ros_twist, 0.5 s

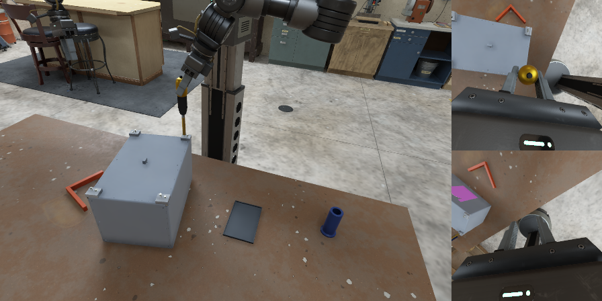R 469 -333 358, 11 21 -97, -19 -96 -23, 39. L 475 195 367, 17 -44 -88, -93 -37 0, 34. Base. Camera 1058 660 678, -72 -38 -58, -50 87 5

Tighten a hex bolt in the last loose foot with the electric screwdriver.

right_twist: {linear: {x: 0.000, y: 0.000, z: 0.000}, angular: {x: 0.00, y: 0.00, z: 0.00}}
right_gripper: {position: 0.039}
left_twist: {linear: {x: 0.000, y: -0.001, z: -0.006}, angular: {x: 0.00, y: 0.00, z: 0.00}}
left_gripper: {position: 0.000}
cmd_vel: {linear: {x: 0.000, y: 0.000}, angular: {z: 0.000}}
